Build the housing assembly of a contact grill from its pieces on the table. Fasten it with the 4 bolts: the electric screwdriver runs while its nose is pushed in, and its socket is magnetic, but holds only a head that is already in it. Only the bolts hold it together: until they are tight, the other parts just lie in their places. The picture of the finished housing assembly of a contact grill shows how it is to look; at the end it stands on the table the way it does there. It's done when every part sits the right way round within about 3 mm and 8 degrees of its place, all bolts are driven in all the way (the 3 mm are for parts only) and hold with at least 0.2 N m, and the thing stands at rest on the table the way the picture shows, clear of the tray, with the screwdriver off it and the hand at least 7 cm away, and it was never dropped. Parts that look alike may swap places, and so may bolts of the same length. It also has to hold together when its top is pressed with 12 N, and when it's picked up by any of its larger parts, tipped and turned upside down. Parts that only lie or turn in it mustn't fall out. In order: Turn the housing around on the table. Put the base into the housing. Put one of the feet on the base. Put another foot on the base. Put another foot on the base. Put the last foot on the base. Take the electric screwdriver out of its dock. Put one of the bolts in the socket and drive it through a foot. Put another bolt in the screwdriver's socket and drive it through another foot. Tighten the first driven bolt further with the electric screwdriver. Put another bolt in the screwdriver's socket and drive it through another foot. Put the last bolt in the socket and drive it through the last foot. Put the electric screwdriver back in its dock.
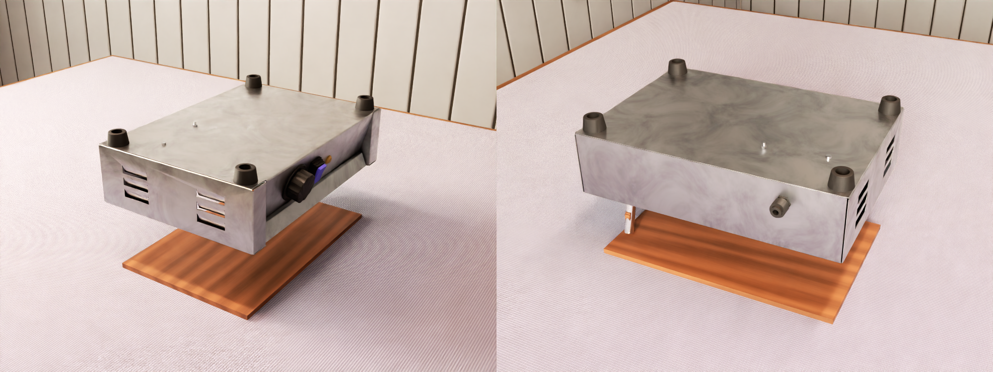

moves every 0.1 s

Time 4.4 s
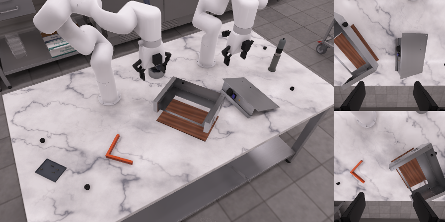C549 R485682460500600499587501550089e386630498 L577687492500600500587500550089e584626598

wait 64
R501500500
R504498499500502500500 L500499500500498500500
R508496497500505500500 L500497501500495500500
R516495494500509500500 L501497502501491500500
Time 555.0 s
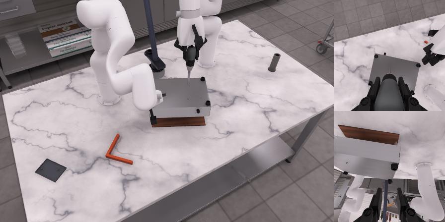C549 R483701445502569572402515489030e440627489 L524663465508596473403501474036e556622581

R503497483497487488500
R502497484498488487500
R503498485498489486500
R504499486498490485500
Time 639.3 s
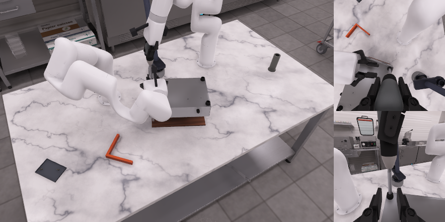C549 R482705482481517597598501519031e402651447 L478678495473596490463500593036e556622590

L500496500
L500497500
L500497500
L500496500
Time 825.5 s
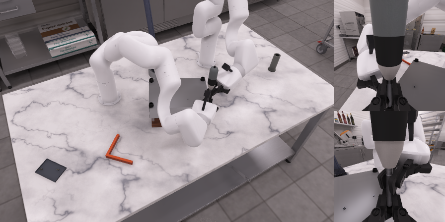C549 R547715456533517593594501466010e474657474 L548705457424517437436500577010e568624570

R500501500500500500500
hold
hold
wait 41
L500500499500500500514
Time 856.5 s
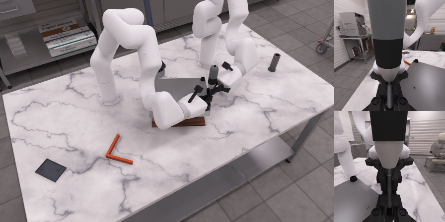C549 R547713456576517563564501423010e460636490 L548703457424517437436501577011e567624572

R500499500505500504500 L500500500495501496500
R501499500505500504500
hold
hold
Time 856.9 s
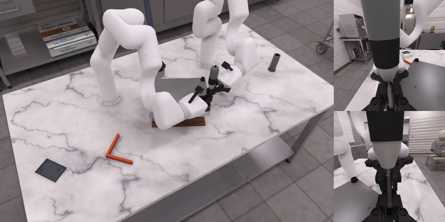C549 R547713456575518564564505423011e460636489 L548703457424517437437504578012e567624571

hold
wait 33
R500499500500500500500 L500500500500500500500
R501500500497499497500e503502502 L500500500503499502500
L500500500502499502500
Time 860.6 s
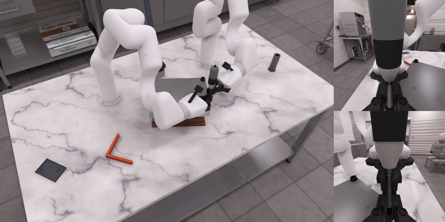C549 R547713456575518564564501424010e461636490 L548703457424517438437500577011e567624571

R501500500500500500500
L500500500500500500500
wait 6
R501499500500500500514
R501499500500500500509
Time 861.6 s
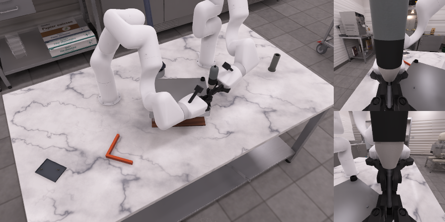C549 R547714456575518564564501424010e461637490 L548704457424517437436499577010e567624571

hold
hold
hold
hold
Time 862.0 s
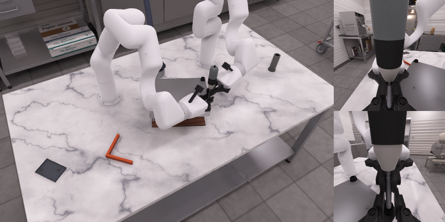C549 R547713456575518564565501424019e461637490 L548704457424517437436500577010e567624571

R499501500500498500500
R500500499500494500500
R500500499500492500500
R500500500500494500500
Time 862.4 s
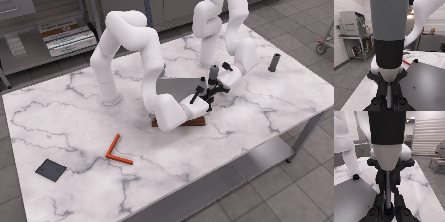C549 R547713456570518569570501428019e463639488 L548704457424517437436500577010e567624571

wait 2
R500500500
hold
R500500500500500500481
hold
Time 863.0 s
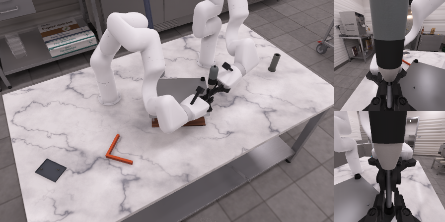C549 R547714456569518570571501430019e464640487 L548704457424517437436500577010e567624571

hold
hold
hold
L500499500
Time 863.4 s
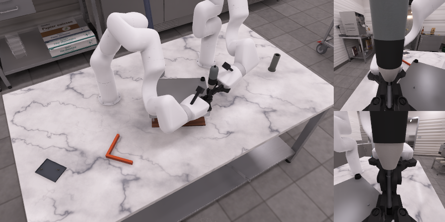C549 R547714456569518570571501430011e464640487 L548704457424517437436499577010e567624571

hold
hold
hold
hold
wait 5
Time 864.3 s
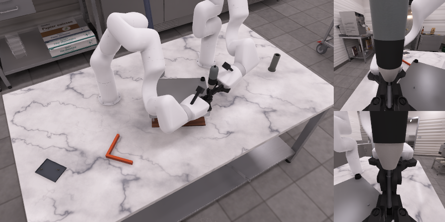C549 R547713456569518570571501430010e464640487 L548704457424517437436499577010e567624571

R500500499500504500500 L500499500499503500500
R501500500500511500500 L500499500499510500500
R501500500500516500500 L500499499499515500500
R500500500500517499500 L499499499499517500500
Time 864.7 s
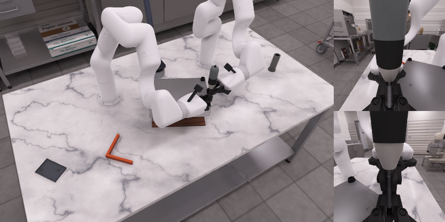C549 R547713456580518558558501419010e459635491 L548704457415517451450499587010e572625566

R500500500500517499500 L499499499499517500500
R500500500500518500500 L500499499499517500500
R500500500500518500500 L500498499499517501500
R501499500500517499500 L500498499499517500500
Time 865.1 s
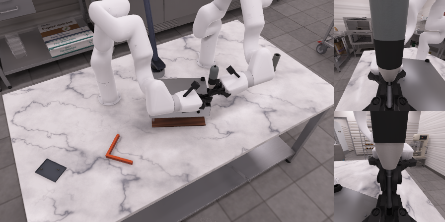C549 R547713457592518535535501406010e447628496 L548703457405517475474500597010e580630557

R501499500500513499500 L500498499499513500500
R501500500500507500500
L500499500500501501500
hold
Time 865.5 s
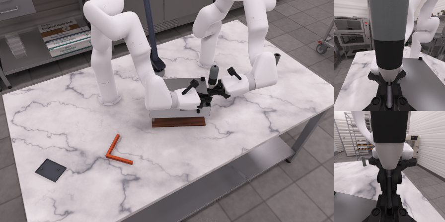C549 R547713457595518526527501404010e441626497 L548703457403517483483500599010e583634552

L500499500
hold
R500500499
R500501499 L500500500
R500502499
L499501500
R501502500 L499501500
R501503500 L499502500
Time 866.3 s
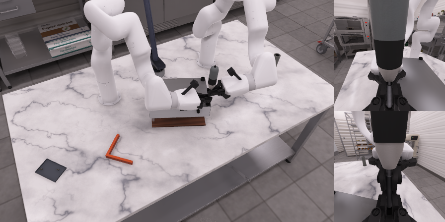C549 R547714457595518526527501404010e442626497 L548704457403517483483500599010e583634552

R500503500 L499502500
R500500500 L500500500500500500500
hold
hold
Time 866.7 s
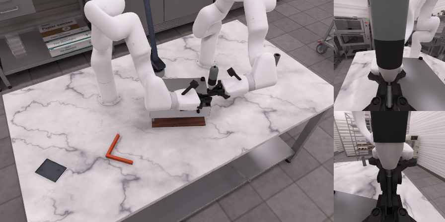C549 R547714457595518526526501404010e442626497 L548704457403517483483500599010e583634552

hold
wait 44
L500500500
hold
R500500500 L500501500
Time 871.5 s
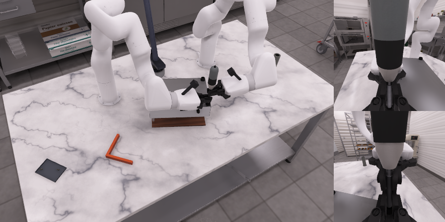C549 R547714457595518526527500404010e442626497 L548704457403517483483500599010e583634552

R500501500
R500501500
hold
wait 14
R500500500500498500500 L500500500499498500500
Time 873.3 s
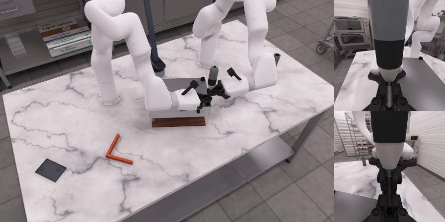C549 R547714457595518527527500404010e442626497 L548704457403517483483500599010e583634552

R500500500500493500500 L500500501499493500500
R501500500500488500500 L500500500500488500500
R501500500500486500500 L500500500500486500500
R501500500500489500500 L501500500500488500500
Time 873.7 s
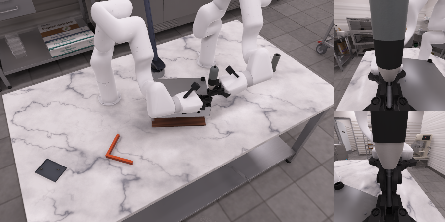C549 R547714457589518543543500410010e449629495 L548704457407517466466500594010e579630557

R501500500500494500500
hold
R500501500
hold
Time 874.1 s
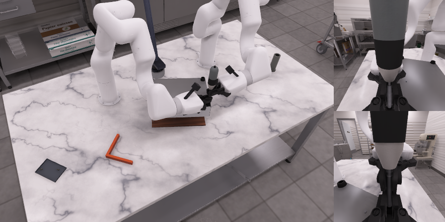C549 R547714457587518545546501411010e451630494 L548704457408517464464500593010e578629559

hold
hold
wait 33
L501500500500499500514
L501500500500499500512
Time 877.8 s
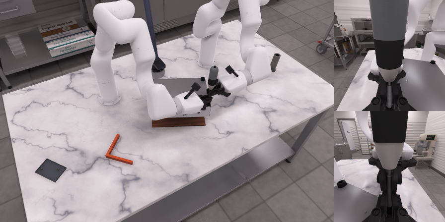C549 R547714457587518545546501411010e451630494 L548704457408517464463500593010e577629559

hold
hold
hold
hold
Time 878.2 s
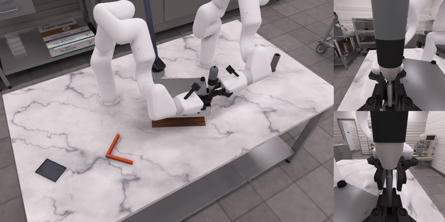C549 R547714457587517545546500411010e451630494 L549704457409517463463500593022e577629560

hold
hold
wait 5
R500500500500495500500 L500500500500495500500
R501500500500487500500 L499500500500487500478
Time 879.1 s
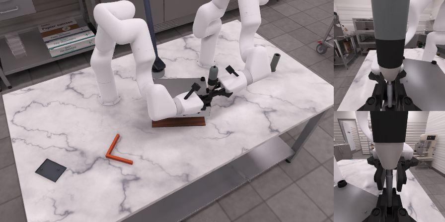C549 R547714457586517547548501412010e452631494 L549704457410517461460500592023e577628560

R501500500500482500500 L499500500500482500500
R501500500500480500500 L499500501500481500500
R500500499500481500500 L500500501500480500500
R500500499500481500500 L499500501500480500500
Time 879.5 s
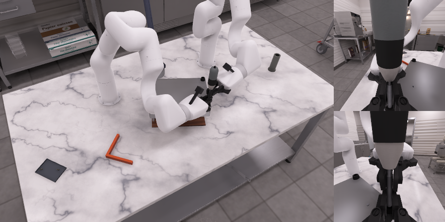C549 R547714456570517570571501429010e463639487 L548704457423517438437500578011e568624570

R500499499500481500500e521525482 L500500500500480499500
R500499499500481500500 L500500500500480499500
R500499500500481500500 L501500500500480500500
R500500500500481501500 L501501500500480500500
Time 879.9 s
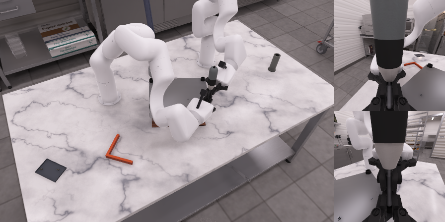C549 R547714456546518587588501453010e471651478 L548704457445517418417500556010e560622580

R500500500501486500500 L501501501501486500500
R500500500501494500500 L501501501501494500500
hold
hold
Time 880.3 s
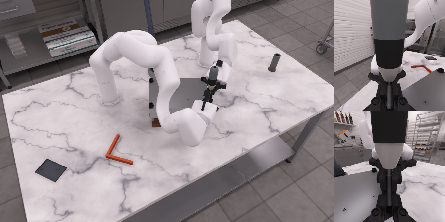C549 R547714456535517592593501464010e473656474 L548704457456516412410500544010e557622583

R499500501
hold
hold
hold
